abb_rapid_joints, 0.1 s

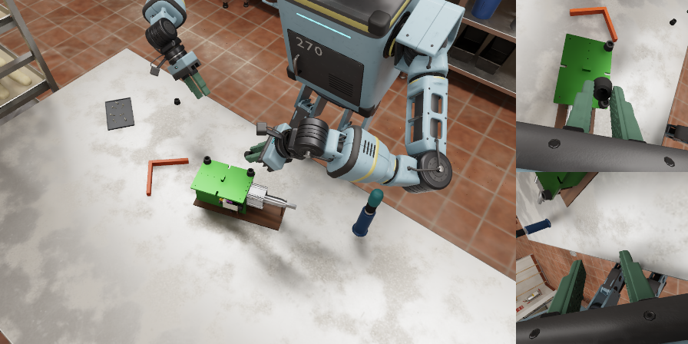R joints 64 80 -56 121 118 -60 26, 369 -262 216, 0 70 -71, 1 -71 -70, 40. L joints 77 34 -53 107 83 -71 -12, 491 39 266, 11 -69 -71, -96 -26 10, 20. Torso joints 465. Base. Camera 996 430 1074, -47 -35 -81, -62 79 2
T_ROB_R: MoveAbsJ [64.5,80.2,-56.3,120.8,118.0,-59.6,26.2], vmax, fine, tool0;
T_ROB_R: g_MoveTo 39.8;
T_ROB_L: MoveAbsJ [77.1,33.7,-53.3,106.6,83.4,-70.8,-11.9], vmax, fine, tool0;
T_ROB_L: g_MoveTo 19.9;
Set_torso [465.2];
Set_base [0.0,0.0,0.0];

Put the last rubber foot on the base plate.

T_ROB_R: MoveAbsJ [62.6,83.6,-57.7,120.4,111.2,-61.8,25.5], vmax, fine, tool0;
T_ROB_L: MoveAbsJ [80.6,30.6,-57.5,102.1,79.6,-76.0,-8.2], vmax, fine, tool0;
T_ROB_L: g_MoveTo 0.0;
Set_base [-0.2,0.0,0.0];
